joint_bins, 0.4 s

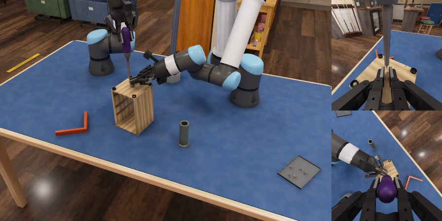R joints 28 -5 92 105 82 -22, 440 -22 419, 21 27 -94, 78 -62 -1, 31. L joints 14 9 139 197 42 148, 432 3 227, 31 -85 -43, -94 -34 0, 10. Camera 1363 506 845, -75 -30 -59, -37 93 0

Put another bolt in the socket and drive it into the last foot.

128 123 127 122 128 128 65 120 115 134 115 122 120 30
